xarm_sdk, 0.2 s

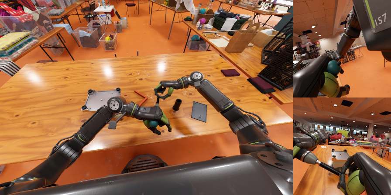R 421 -119 179, -35 61 -71, 44 78 45, 0, tips 17 40 106, 19 53 107, 7 45 63, -11 43 56, -22 42 51. L 227 -101 206, -47 -52 -71, 6 79 -61, 20, tips 15 -22 124, 15 -71 125, 6 -44 74, -9 -37 71, -21 -33 68. Base. Head -8 52. Camera 97 -12 611, 61 -8 -79, -14 -99 0
right.set_servo_cartesian([421.5, -118.6, 179.4, 147.8, -32.7, 169.1])
right.set_gripper_position(0)
right.move_thumb(17.0, 40.3, 106.2)
right.move_index(19.4, 53.3, 107.2)
right.move_middle(6.9, 44.9, 62.7)
right.move_ring(-10.6, 42.7, 55.9)
right.move_little(-22.2, 42.0, 51.2)
left.set_servo_cartesian([227.3, -100.6, 205.9, -139.3, -19.8, 159.2])
left.set_gripper_position(181)
left.move_thumb(14.9, -22.0, 124.3)
left.move_index(14.8, -71.5, 125.2)
left.move_middle(6.2, -43.6, 74.5)
left.move_ring(-9.1, -36.9, 71.1)
left.move_little(-21.3, -33.4, 68.2)
base.move(0.0, 0.0, 0.0)
head.move(-7.8, 51.8)

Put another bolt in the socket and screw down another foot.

right.set_servo_cartesian([420.6, -117.5, 179.8, 137.6, -31.0, 171.4])
right.move_thumb(18.6, 49.6, 102.0)
right.move_index(22.0, 40.3, 95.6)
right.move_middle(6.8, 44.9, 63.0)
right.move_ring(-10.8, 42.8, 55.5)
right.move_little(-21.7, 41.5, 51.6)
left.set_servo_cartesian([228.6, -100.2, 206.5, -139.5, -19.5, 159.2])
left.set_gripper_position(178)
left.move_thumb(14.8, -22.4, 124.3)
left.move_index(14.7, -71.4, 125.2)
left.move_middle(6.1, -44.4, 72.5)
left.move_ring(-10.1, -41.9, 60.1)
left.move_little(-21.4, -41.3, 52.2)
